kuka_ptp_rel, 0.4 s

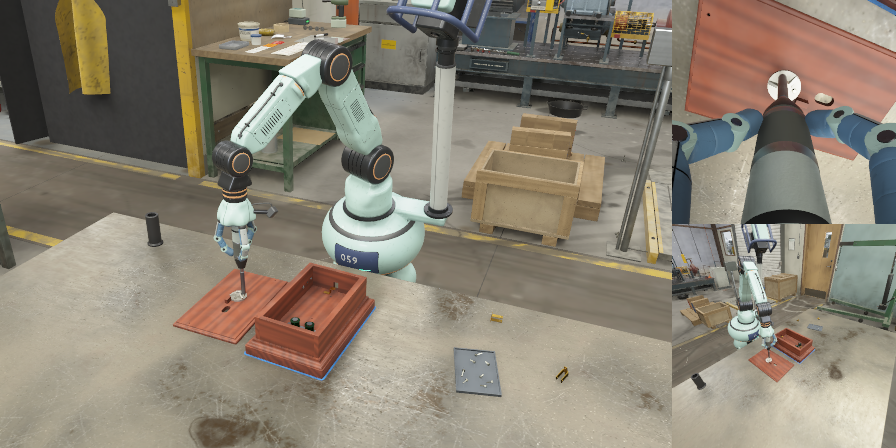R joints 22 16 102 6 51 -16, 426 -172 148, 0 1 -100, 99 -16 0, 29, tips 0 -25 145, 20 13 145, -17 8 144. Torso joints 180. Base. Camera 1561 565 907, -82 -34 -45, -39 92 2

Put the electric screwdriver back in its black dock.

PTP_REL {A1 0.07, A2 -0.38, A3 -0.03, A4 -0.03, A5 0.42, A6 1.55}
GRIP(13.9)
